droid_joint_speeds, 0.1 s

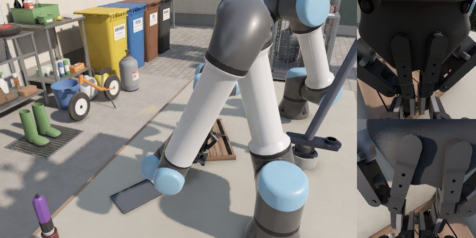R joints 49 29 100 130 90 -33, 359 134 812, 1 1 -100, 99 -14 1, 5. L joints -14 17 140 104 34 32, 364 149 808, -24 -91 -34, -97 25 0, 32. Camera 72 1046 1454, 34 -82 -47, -93 -38 -2

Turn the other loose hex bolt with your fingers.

[0.00, 0.00, 0.00, 0.00, 0.00, 0.00, 1.00, 0.00, 0.00, 0.00, 0.00, 0.00, 0.00, 1.00]
